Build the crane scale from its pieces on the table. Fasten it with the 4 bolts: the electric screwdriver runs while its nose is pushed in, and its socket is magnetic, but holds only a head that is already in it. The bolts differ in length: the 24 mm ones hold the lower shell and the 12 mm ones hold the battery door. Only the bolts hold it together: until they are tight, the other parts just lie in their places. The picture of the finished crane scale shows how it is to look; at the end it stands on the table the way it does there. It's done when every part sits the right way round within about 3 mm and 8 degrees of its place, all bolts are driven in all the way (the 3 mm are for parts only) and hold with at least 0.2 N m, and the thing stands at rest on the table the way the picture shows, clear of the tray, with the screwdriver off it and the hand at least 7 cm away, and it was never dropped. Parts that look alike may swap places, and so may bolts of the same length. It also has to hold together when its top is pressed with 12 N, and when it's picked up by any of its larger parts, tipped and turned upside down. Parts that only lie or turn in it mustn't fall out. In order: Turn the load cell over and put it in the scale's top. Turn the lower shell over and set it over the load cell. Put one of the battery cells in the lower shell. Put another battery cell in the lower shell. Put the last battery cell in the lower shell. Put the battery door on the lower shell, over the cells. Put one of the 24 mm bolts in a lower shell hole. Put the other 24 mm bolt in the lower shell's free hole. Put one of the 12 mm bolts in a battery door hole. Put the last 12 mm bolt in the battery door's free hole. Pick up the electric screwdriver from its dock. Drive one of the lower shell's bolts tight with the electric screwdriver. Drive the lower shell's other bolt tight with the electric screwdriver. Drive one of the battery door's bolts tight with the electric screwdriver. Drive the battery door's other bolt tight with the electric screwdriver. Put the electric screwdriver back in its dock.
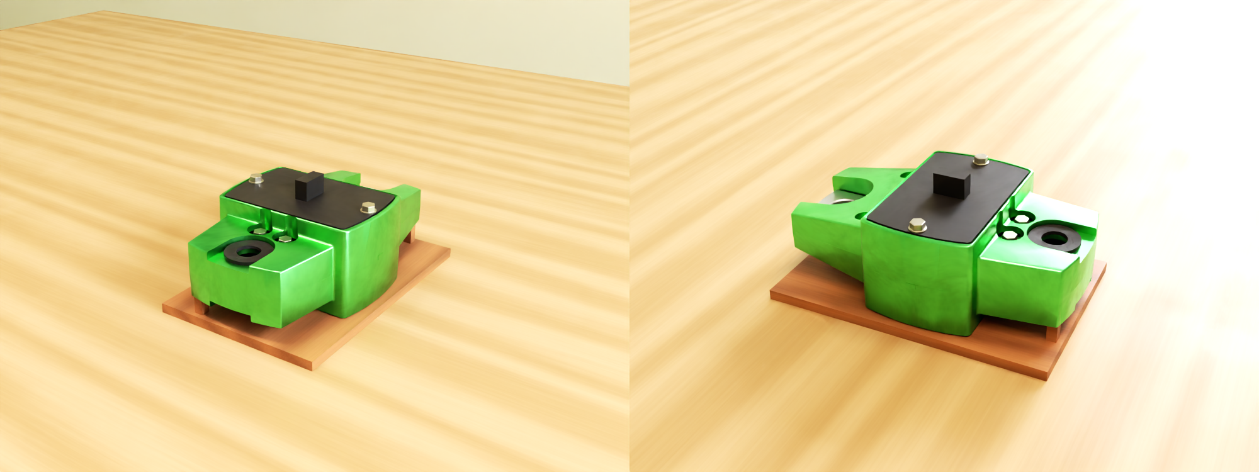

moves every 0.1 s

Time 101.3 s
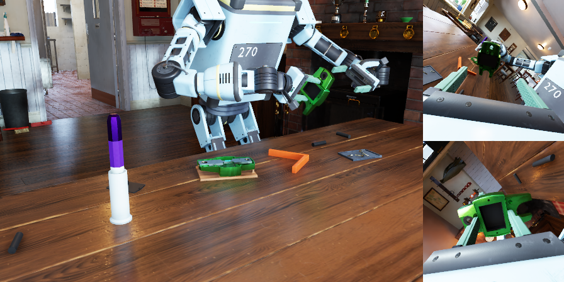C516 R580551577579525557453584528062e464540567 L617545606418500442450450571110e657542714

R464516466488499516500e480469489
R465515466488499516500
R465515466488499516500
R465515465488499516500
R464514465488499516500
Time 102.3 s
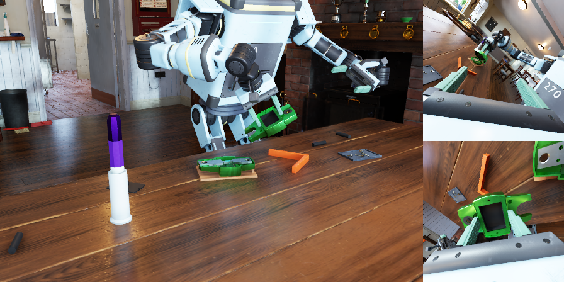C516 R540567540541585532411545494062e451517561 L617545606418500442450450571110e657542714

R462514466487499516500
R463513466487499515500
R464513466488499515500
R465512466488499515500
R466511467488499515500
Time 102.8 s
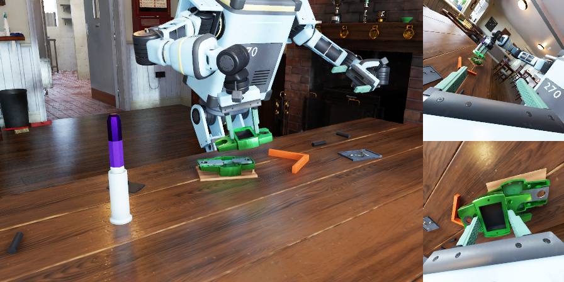C516 R520575521514598511402515486062e450514561 L617545606418500442450450571110e657542714

R471510472489499513500
R479507478491499510500
R488504486495500506500
R494501493497500503500
R497500497
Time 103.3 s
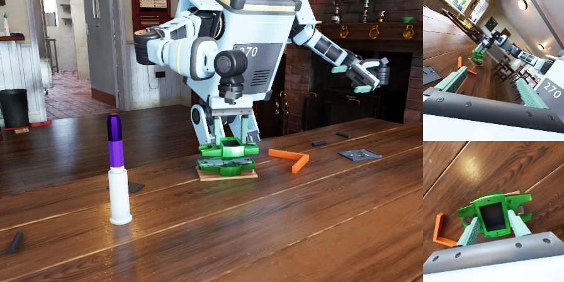C516 R511577512500600500401500484062e451514560 L617545606418500442450450571110e657542714

hold
hold
hold
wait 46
R500500502
R499504506
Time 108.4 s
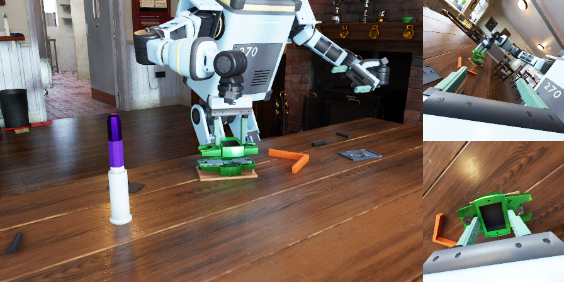C516 R511578513500600500401500484062e451514560 L617545606418500442450450571110e657542714

R498508511
R497511516e492498504
R497512516
R498513511
R500514506
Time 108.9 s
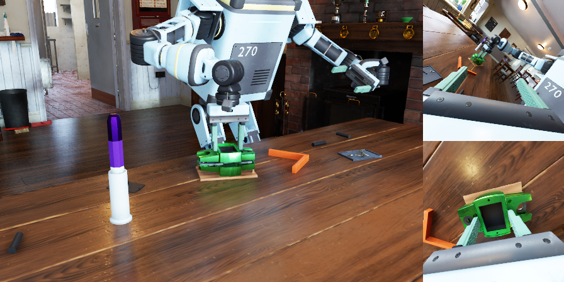C516 R510585520500600500401500484062e447514562 L617545606418500442450450571110e657542714

R501509502
R501507501
R500506500
R500504500
hold
hold
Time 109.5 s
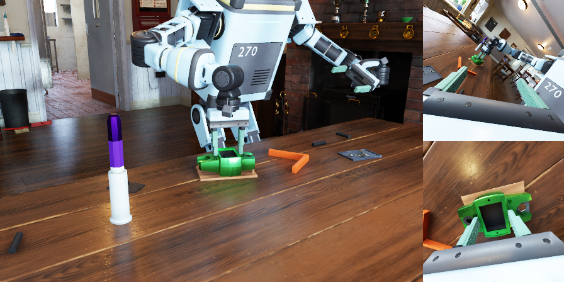C516 R510588520500600500401500484062e448516563 L617545606418500442450450571110e657542714

hold
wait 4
R501503500500500500515
R501503500500500500510
R500502500
hold
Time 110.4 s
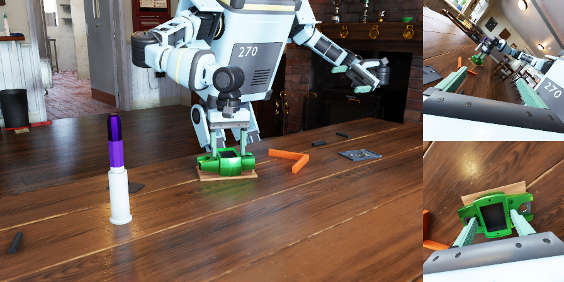C516 R510588520500600500401500484072e448516563 L617545606418500442450450571110e657542714

R499497500
R500491500
R500485498
R500482496
R501481493
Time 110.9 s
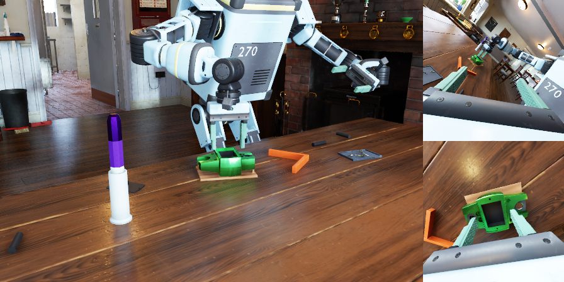C516 R510582519500600500401500484072e447514562 L617545606418500442450450571110e657542714

R502479488
R502480487
R502489493
hold
R500500500
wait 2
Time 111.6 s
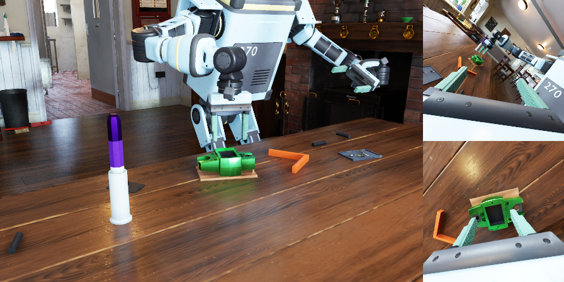C516 R511575515500600500401500484072e449512561 L617545606418500442450450571110e657542714

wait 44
L500500500500500500460
L500504501501504498460
L500509502504510494460
L500514503506517489460
L501519505507522486460
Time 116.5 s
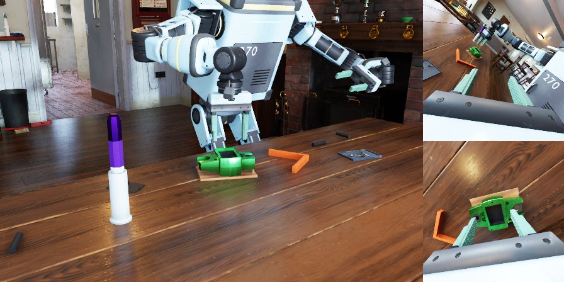C516 R511575515500600500401500484072e449512561 L617549607411510455456450575061e659540708

L502521506506525483469
L504521506505526482500
L505521505504525482500
L505522505502525481500
L505521506499526481500
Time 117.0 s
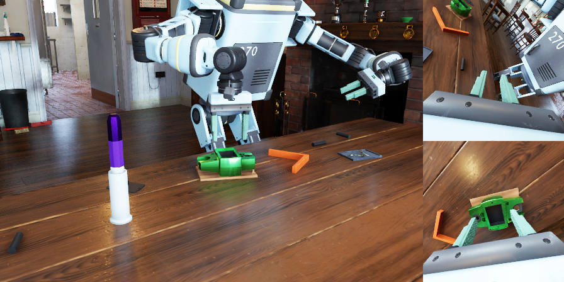C516 R511575515500600500401500484072e449512561 L619559609408539496477454586030e659533686

L506521505498526481500
L507520504496525481500
L508519503495525482500
L508519502493526483500
L508520501491526484500e497487483
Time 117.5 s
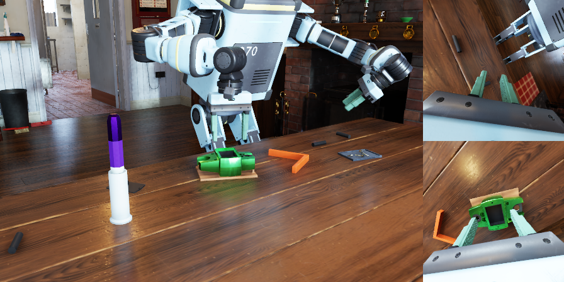C516 R511575515500600500401500484072e449512561 L623571612438571533510465593030e656528670

L508520501489525485500e502483488
L509520500488525485500
L509519499487525487500
R500500500 L508518498486525489500
L508518498485525490500
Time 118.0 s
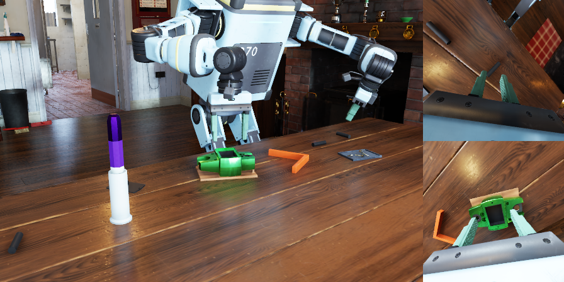C516 R511575515500600500401500484072e449512561 L627582611476591535547480586030e656523667

L508518497483525491500
L507518497483525493500
L506518496483525495500
L504516496484522497500
L503512497487518498500
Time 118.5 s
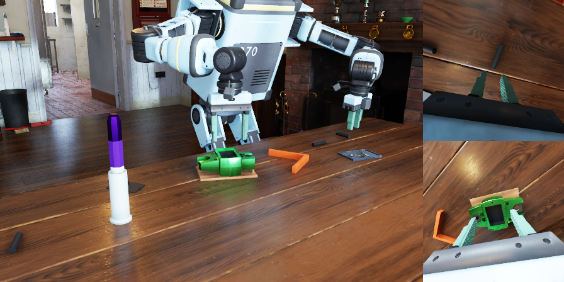C516 R511575515500600500401500484072e449512561 L631592610498600510580496560030e659525675

L502508498491512499500
L501505498495507500500
L501502499498503500500
L500501500499501500500
L500500500
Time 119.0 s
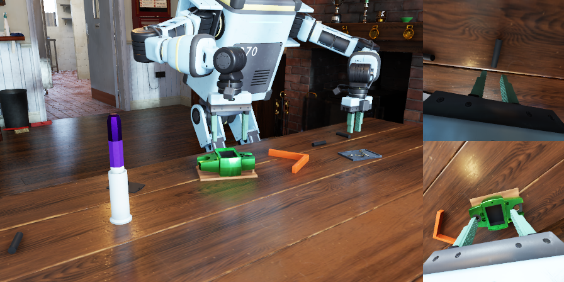C516 R511575515500600500401500484072e449512561 L632594609500600500587500549030e661526679

hold
hold
hold
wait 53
L496501506500499500496
L488504516500498500500
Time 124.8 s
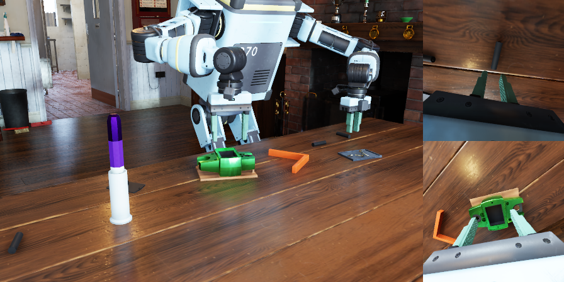C516 R511575515500600500401500484072e449512561 L630595611499600500587500550026e661526680

L485506521500498500500
L487507519500498500500
L491509513
L496511506
L499510501
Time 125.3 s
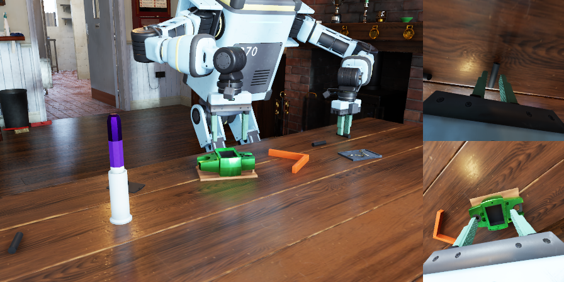C516 R511575515500600500401500484072e449512561 L625599618500600500585500552026e661529685

hold
L500501500
hold
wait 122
R500496500 L500500500500500500483
R499482499
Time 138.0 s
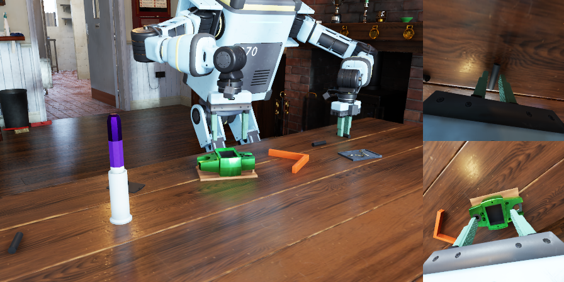C516 R510574515500600500401500484072e449512561 L625600618499600500585500552017e661530684

R498467498 L500498500
R499461499 L500491500
R501464500 L500484500
R501480500 L501480499500502500495
R500494500 L501480499501506499500e504487496
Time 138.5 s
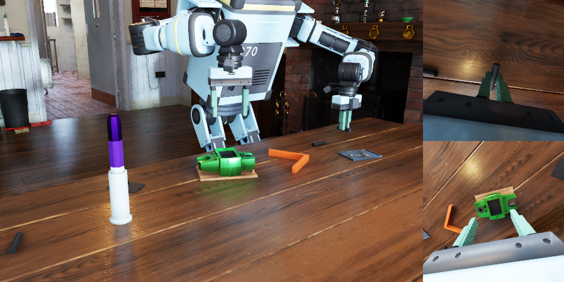C516 R510558514501600500401500484072e448507560 L625594618500600500586500551013e662527685

R500500500 L499483497501514498500
L498487495502522497500
L497491493502529496500
L496493491502533495500
L496496491501533495500
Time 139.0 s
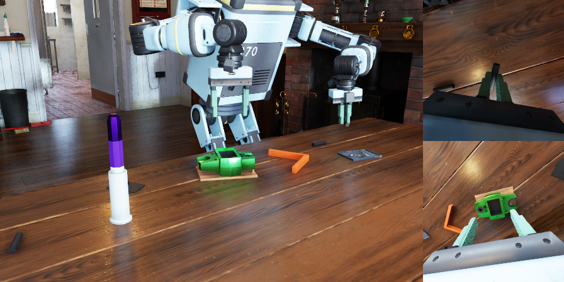C516 R510558514500600500401500484072e449507560 L624587614507600501600493503013e662522678

L497497491500532495500e498491488
L497498491500531495500
L497497490499531496500
L497497490499531496500
L497496490498531496500
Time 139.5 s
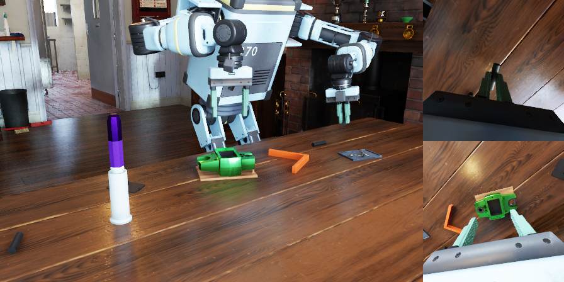C516 R510558514500600500401500484072e449507560 L623586610514599494586485452013e661518673

L496496490497531496500e501491497
L496497490497531496500
L496497490497531497500
L496496490496531497500
L495496491496531498500
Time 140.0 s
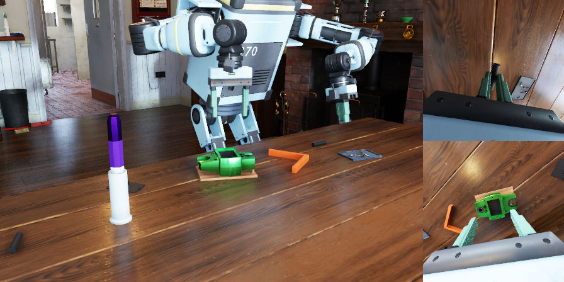C516 R510558514500600500401500484072e449507560 L620584603512597478538475411013e662514673

L494496491496531498500e504491503
L494496490495531499500
L493497490495531499500
L493497491495531500500
L494497492495531500500
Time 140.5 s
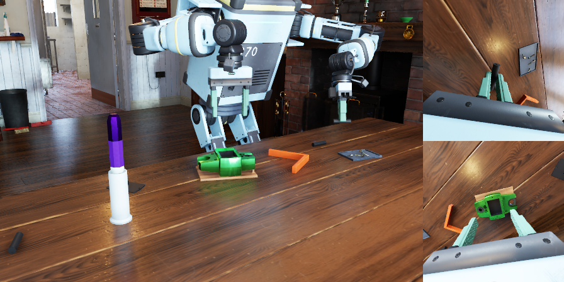C516 R510558514500600500401500484072e449507560 L616582598497594467482466407013e664511675

L494496492495531501500
L493496492496531501500
L492496492496531502500e500492498
L492496492496532503500
L492496493496532503500
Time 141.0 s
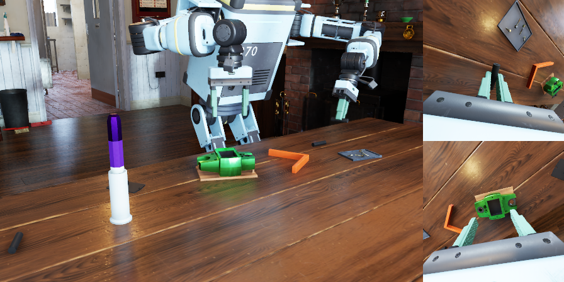C516 R510558514500600500401500484072e449507560 L612580594473591468436458436013e664507676

L492497494496531503500
L493496494496531503500
L493496495497531504500
L494497495498527504500
L495498497499521503500
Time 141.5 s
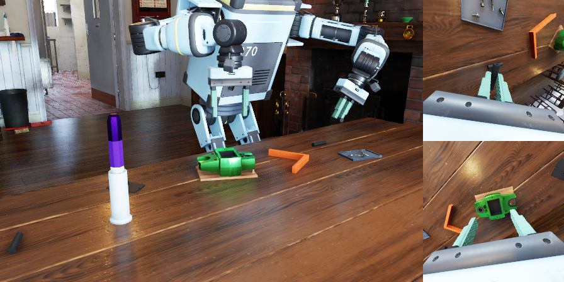C516 R510558514500600500401500484072e449507560 L609578591454587481416451476013e662511671

L497499498499513501500
L498499499499507500500
L500499500500503500500
L500500500
hold
hold
